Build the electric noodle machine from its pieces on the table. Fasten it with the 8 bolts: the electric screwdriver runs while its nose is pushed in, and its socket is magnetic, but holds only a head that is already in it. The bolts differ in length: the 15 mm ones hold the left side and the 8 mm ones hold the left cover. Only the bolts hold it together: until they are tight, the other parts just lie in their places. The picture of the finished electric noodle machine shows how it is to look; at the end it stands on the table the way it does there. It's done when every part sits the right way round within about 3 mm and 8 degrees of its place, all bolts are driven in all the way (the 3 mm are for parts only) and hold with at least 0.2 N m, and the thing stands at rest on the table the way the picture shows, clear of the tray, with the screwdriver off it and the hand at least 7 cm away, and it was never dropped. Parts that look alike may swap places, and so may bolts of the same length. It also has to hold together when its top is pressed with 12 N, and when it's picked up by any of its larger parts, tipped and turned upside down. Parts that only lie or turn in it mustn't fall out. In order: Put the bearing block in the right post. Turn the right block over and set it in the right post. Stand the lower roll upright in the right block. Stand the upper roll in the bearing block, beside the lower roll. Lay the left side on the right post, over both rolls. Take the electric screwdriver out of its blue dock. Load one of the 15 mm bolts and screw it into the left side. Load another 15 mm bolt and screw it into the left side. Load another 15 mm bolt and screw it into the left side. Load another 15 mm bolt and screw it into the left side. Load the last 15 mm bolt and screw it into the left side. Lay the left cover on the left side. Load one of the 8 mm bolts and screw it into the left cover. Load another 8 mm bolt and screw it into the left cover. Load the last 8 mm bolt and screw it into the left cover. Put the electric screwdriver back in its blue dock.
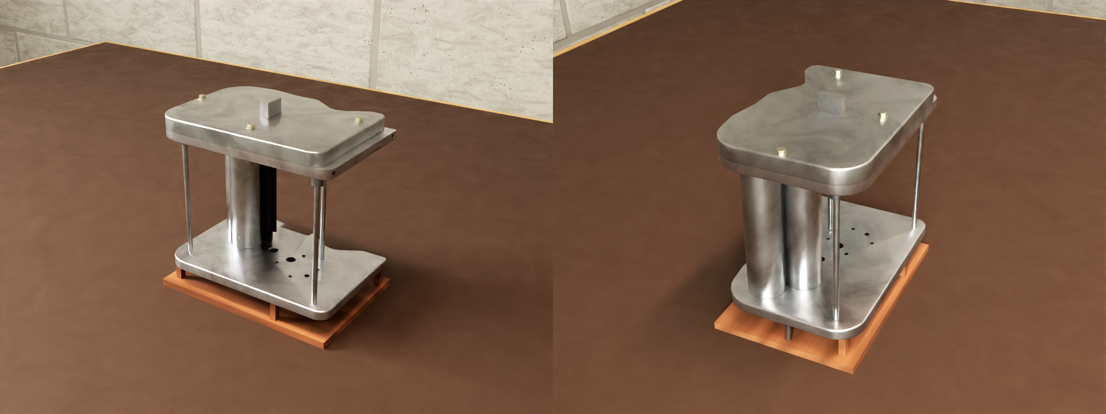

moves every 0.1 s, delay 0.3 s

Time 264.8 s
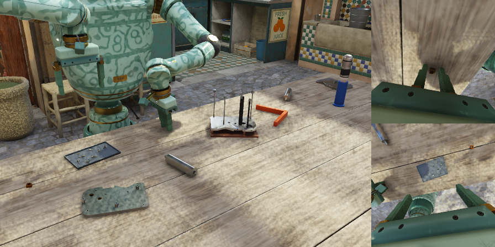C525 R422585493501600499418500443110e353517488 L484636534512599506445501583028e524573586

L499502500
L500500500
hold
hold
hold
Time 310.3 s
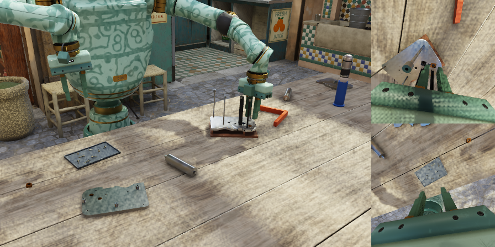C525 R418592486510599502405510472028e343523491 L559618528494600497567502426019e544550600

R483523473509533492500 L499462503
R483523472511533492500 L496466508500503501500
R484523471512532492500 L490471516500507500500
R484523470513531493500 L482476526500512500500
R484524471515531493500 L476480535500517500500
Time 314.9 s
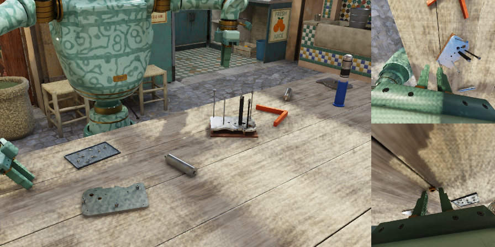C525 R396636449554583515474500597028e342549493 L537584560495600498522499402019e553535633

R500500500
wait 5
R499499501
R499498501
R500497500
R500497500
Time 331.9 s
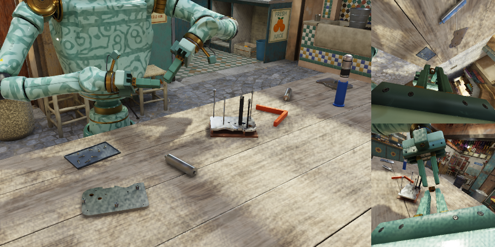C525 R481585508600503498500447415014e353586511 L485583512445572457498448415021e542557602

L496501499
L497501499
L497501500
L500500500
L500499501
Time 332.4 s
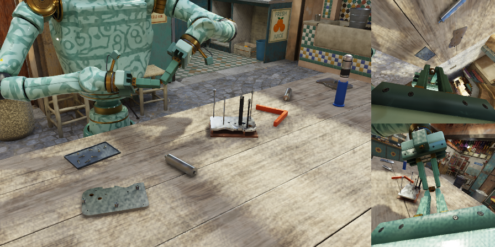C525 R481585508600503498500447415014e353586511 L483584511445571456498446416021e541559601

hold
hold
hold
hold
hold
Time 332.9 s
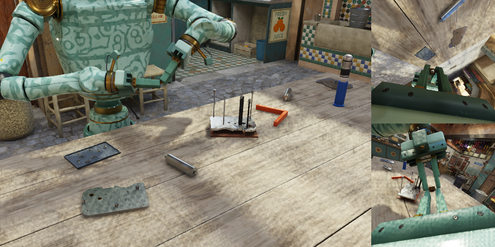C525 R481585508600503498500447415014e353586511 L483584511445571456498446416021e541559601

hold
hold
L501499500
L501499500500500500479
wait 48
R500500500500500500514
R500500500500500500510
hold
hold
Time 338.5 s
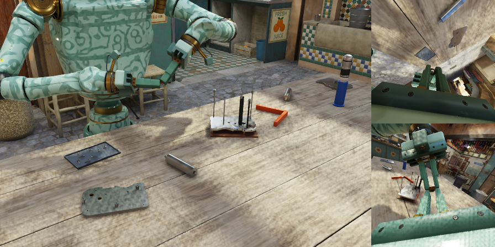C525 R481585508600503498500447415016e354586511 L483584511445571456498446416014e541559601

R497501500 L503499502500500499500
R492503498 L508496504
R483504493500500504500 L515495504500502494500
R473503486500500511500 L522496504499504486500
R465500480500500517500 L528499503499506478500
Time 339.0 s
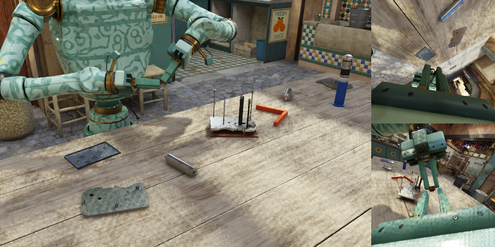C525 R481585508600503498500447415024e352586511 L484584511446572456498446416014e542558602

R461498476500500522500 L531501503499508473500
R457496474500500525500 L530501503500508473500
R454495472500500527500e475425485 L524501502501507478500
R452495472501500527500 L516500502501505485500
R453494475501500526500 L510500501501503490500
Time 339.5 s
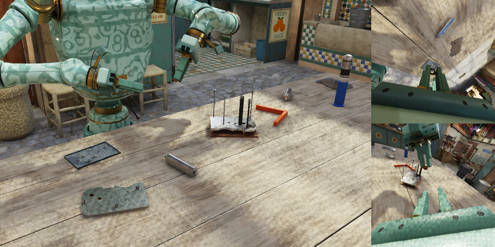C525 R464586499595530498514449415024e338557498 L498583513468585458472450418014e544549601

R459494480501499523500 L507501501501502494500
R469495486501499518500 L504500500500501496500
R480497490501499512500 L503499500500501497500
R488497493500499508500
R492498496500500505500 L500499500500500500500
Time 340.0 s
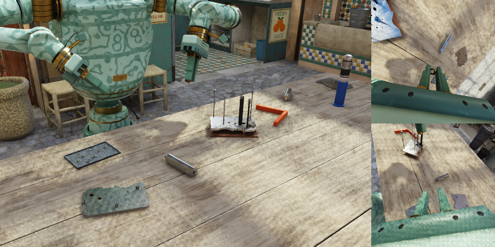C525 R441584486574568499534462414024e329537500 L505583513485591461455459421014e544546599

R495499498500500503500
R497500499500500502500
hold
L500500501
hold
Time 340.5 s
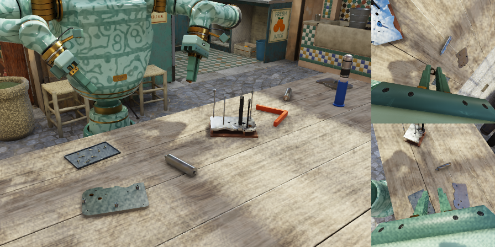C525 R435583484566575499538466414024e328536500 L505583513486591461454460421014e544546599

hold
hold
B500506500
B500518500
B500531500
B500542500
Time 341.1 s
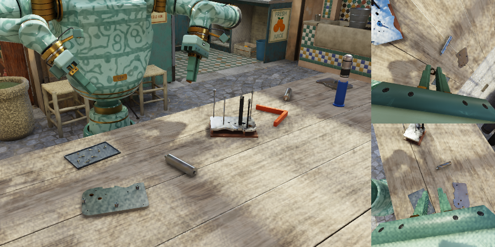C525 R435583484566576499538466414024e329536500 L506583513486591462454460421014e545546600

B500550500
B500553500
B499550500
B499543500
B500533500
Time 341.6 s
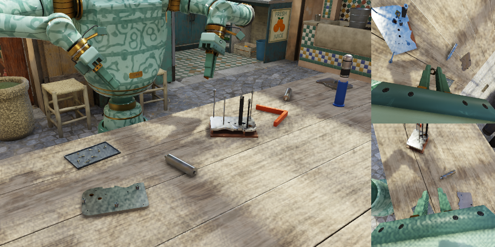C525 R457583498565576499538466414024e347536513 L527583528486591461454459421014e563546613

B500519500
hold
hold
hold
hold
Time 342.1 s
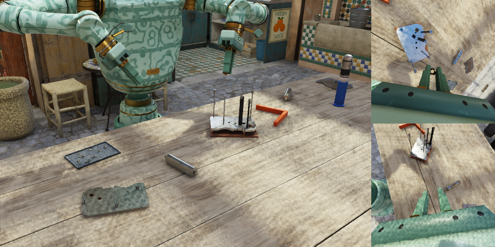C525 R466583505565576499538466414024e359536521 L536583535486591461454459421014e575546621

hold
hold
hold
hold
hold
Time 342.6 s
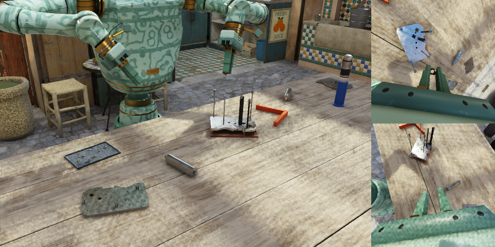C525 R466583505565576499538466414024e359536521 L536583535486591461454460421014e575546621

hold
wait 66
L502501501500501498500
L507504501501502494500
L515509502502505487500
L525516502504508478500
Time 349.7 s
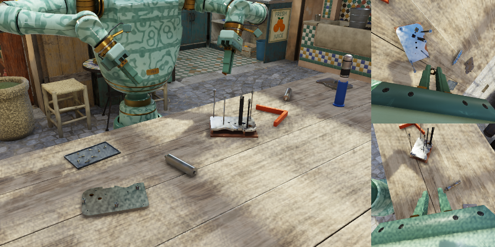C525 R466583505565576499538466414024e359536521 L536584535487591461453460421014e575546621

L531522502505510472500
L533525502506511471500
L528527502506509475500
L518530502505506484500
L509533501503503492500
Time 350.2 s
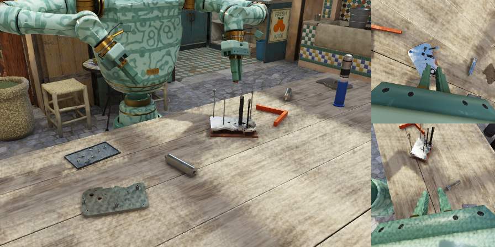C525 R466583505565576499538466414024e359536521 L551594535522592468430492429014e574545618

L503534500
L499535501
L498535501
L499533501
L499527501
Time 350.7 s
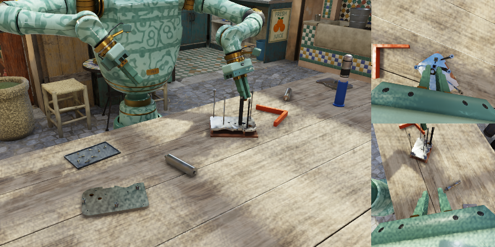C525 R466583505565576499538466414024e359536521 L554610535530591471427502432014e570554617

L499520501
L499513500
L500508500
L500505500
L500504501
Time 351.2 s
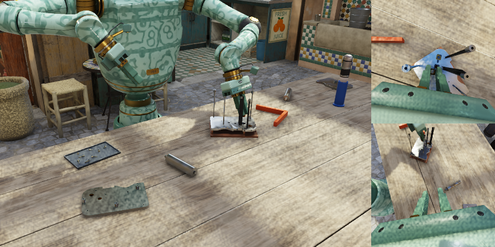C525 R466583505565576499538466414024e359536521 L554624535530591471427502432014e568561617

hold
hold
L500499500
hold
hold
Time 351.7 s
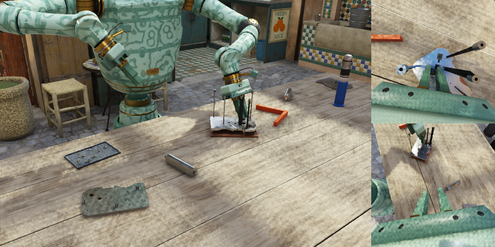C525 R466583505565576499538466414024e359536521 L554626535530591470427502432014e567562617

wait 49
L500502501
L500503501499500499500
L500504501
L500503500
L500503500
L501502500
L500499500
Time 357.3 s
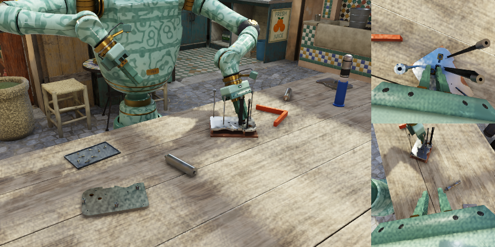C525 R466583505565576499538466414024e359536521 L554627535531590470427502432014e567563617

L500500501
hold
hold
hold
hold
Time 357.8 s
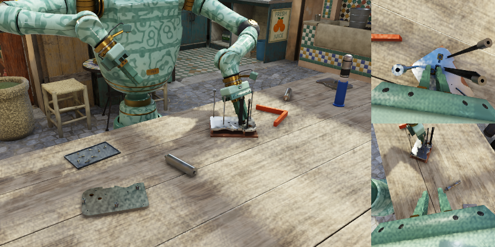C525 R466583505565576499538466414024e359536521 L554627535531590470427502432014e567563617

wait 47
L500500500500500500514
L500500500500500500507
hold
hold
hold
hold
hold
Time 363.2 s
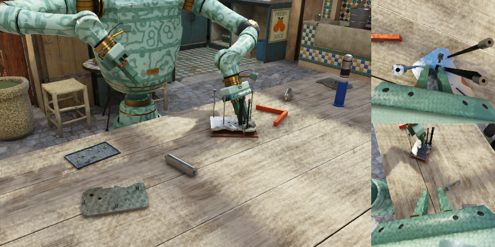C525 R466583505565576499538466414024e359536521 L554627535531590470427502432021e567563617

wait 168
L500496501
L500489500
L500480500
L499470500
L499462500
L499459500
L499458500
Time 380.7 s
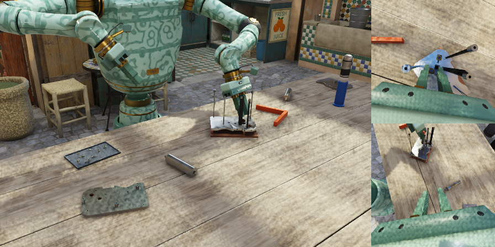C525 R466583505565576499538466414024e359536521 L554620535531590469427502432021e569559618

L500459500
L503464504501502500500
L510476514501505501500
L518489526501508501509
L525500536501511502500
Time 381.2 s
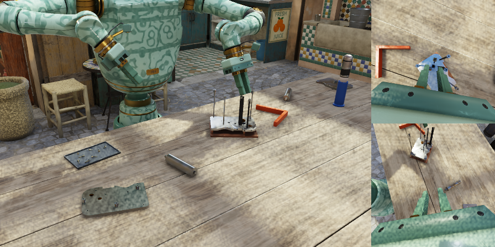C525 R466583505565576499538466414024e359536521 L554599536531590469426502433021e572549617

L528506542501514502500
L529510543500514501500
L529512543500514501500
L530513544500514501500
L531513545499514501500
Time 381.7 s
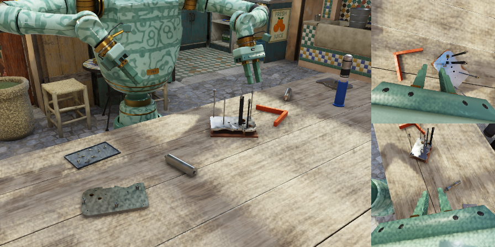C525 R466583505565576499538466414024e359536521 L567598554522591465414501449030e581548642

L531512545498514501500
L530512544498515501500
L529513544499515500500
L528512543498514500500
L529512543497514500500
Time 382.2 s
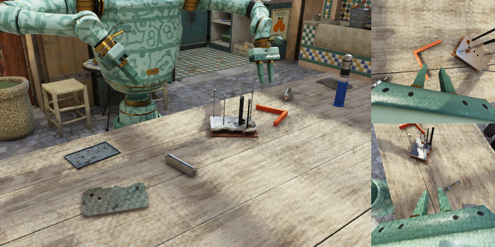C525 R466583505565576499538466414024e359536521 L584605577509591459404498474030e580544672

L530512543497514500500
L530512543497514500500
L529511543497515499500
L529511544496515499500
L529512545496514499500
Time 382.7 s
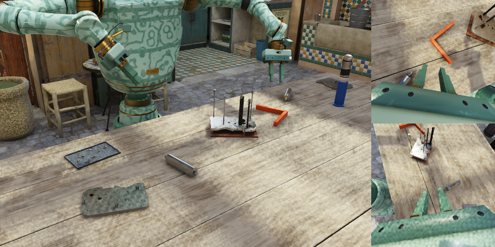C525 R466583505565576499538466414024e359536521 L601613602497588453400497502030e575537688

L530513546496514499500
L528513543495513499500
L525512537495512499500
L521513532496510499500
L517513526497508499500
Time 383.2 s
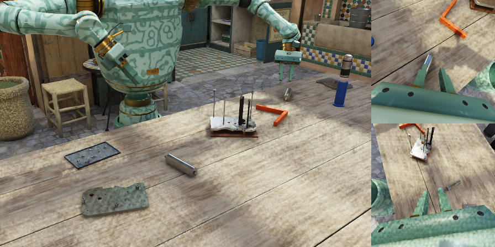C525 R466583505565576499538466414024e359536521 L616619623486585448403499524030e574537690

L513515519498506499500
L507520511499504499500
L502524504499502499500
L499521500
L499516498
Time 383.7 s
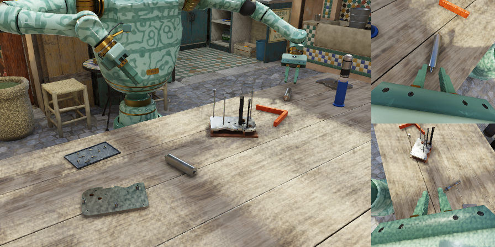C525 R466583505565576499538466414024e359536521 L624627636480582446407502538030e575546683

L499510498e498512496
L499506499
L500504500
L501502500500500500500
hold
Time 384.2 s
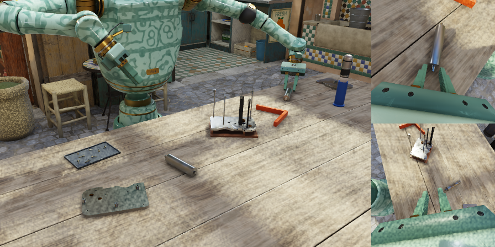C525 R466583505565576499538466414024e359535521 L623635635480581446408503538030e575554680

hold
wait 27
L499499499
L499498499501500500500
hold
hold
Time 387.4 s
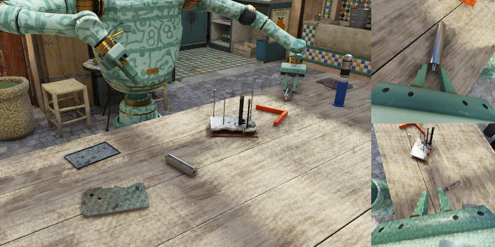C525 R466583505565576499538466414024e359536521 L624635635480581446408502538030e575554679

hold
hold
hold
L500499500500500500470
hold
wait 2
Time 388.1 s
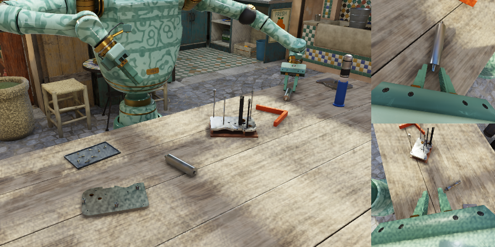C525 R466583505565576499538466414024e359536521 L624635635480582446408502538018e575554680

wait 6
L500498500501500499500e499500505
L500495500504500498500
L500489499508500497500
L499482499512500495500
L498478498515500494500
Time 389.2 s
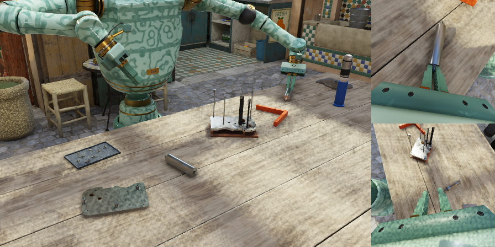C525 R466583505565576499538466414024e359536521 L624634635481584449408502538008e575553681

L498475497517500493500
L497476494518500493500
L496478492518500493500
L496478490518500494500
L496478488518500494500
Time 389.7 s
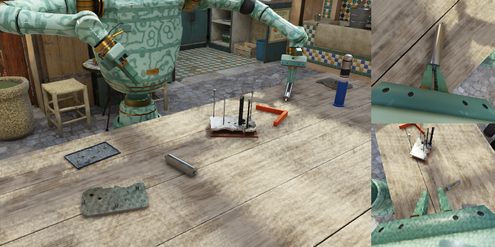C525 R466583505565576499538466414024e359536521 L623624633492597476408502539008e575542686

L495479486518500493500
L494481484518500493500
L492483482518500494500
L491484480518500494500
L490485479518500494500
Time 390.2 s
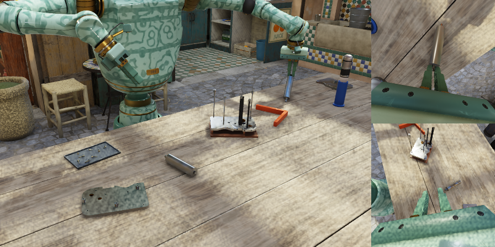C525 R466583505565576499538466414024e359536521 L621613627507599511408502539008e578543679

L490486478518500494500
L490487477518500494500
L491487477519500493500
L491488477518501493500
L491491477517501494500e500491452
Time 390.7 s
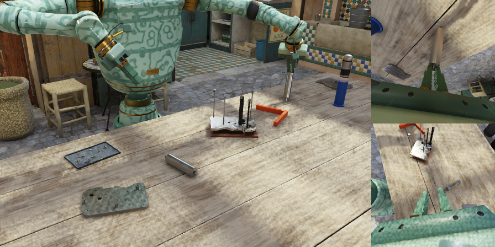C525 R466583505565576499538466414024e359536521 L616605617519588543408501539008e581547660

L492494480515500495500
L495494486511500496500e497489467
L496495491507500497500
L497496495504500498500
L498498497502500499500e499494492
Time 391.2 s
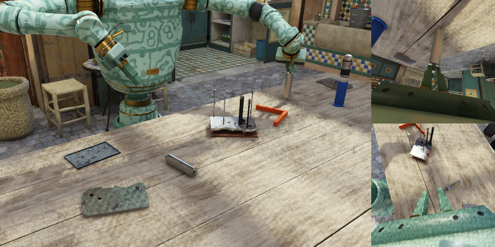C525 R466583505565576499538466414024e359536521 L613601606529568567408500540008e581544637

L499498498501500499500
L499498499501500499500
hold
L499498500
hold
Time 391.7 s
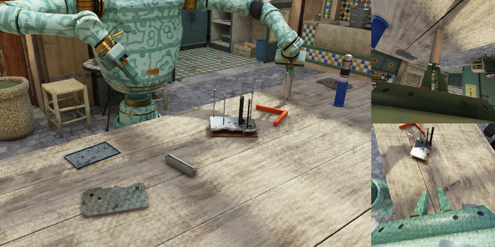C525 R466583505565576499538466414024e359536521 L612601604530566569408500540008e580542633

hold
hold
L499498500501500500500
hold
hold
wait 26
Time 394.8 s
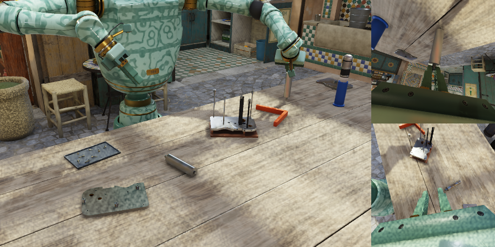C525 R466583505565576499538466414024e359536521 L612601604530565569408500540008e580542633

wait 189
L500494500
L499487501e502485501
L498477500500503500500e503474503
L496466497500509500500e503466506
L493457494500515501500e502460510
L490454493500522501500e501458514
L487453491500527502500
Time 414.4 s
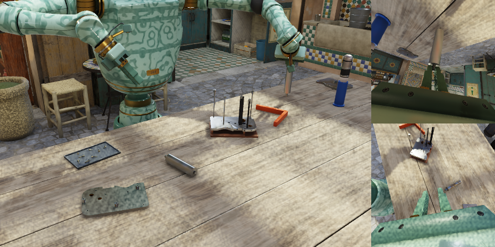C525 R466583505565576499538466414024e359536521 L611590604536566566412500548008e581532634

L483452489500532502500e499468524
L481452487499534502500
L480455486499535501500e498480527
L482462487499532501500
L485470490500525501500
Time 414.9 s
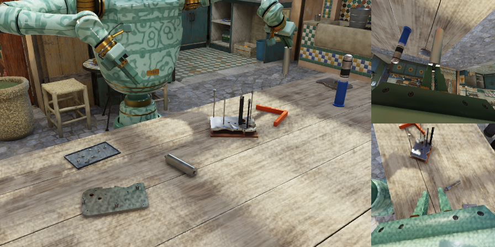C525 R466583505565576499538466414024e359536521 L604568599561568541445498583008e581515645

L490478493500518500500
L494485496500512499500
L496491497500507500500
L497494498500504500500
L498495499
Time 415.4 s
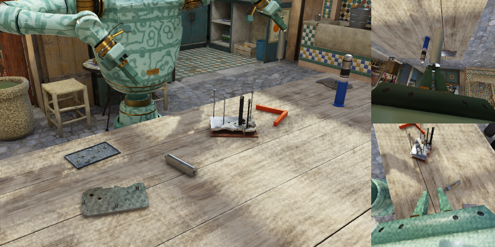C525 R466583505565576499538466414024e359536521 L597555594571569513484499599008e581513655

hold
hold
L499498500
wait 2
B502495500
B505486500
L498498498500501499500 B509474500
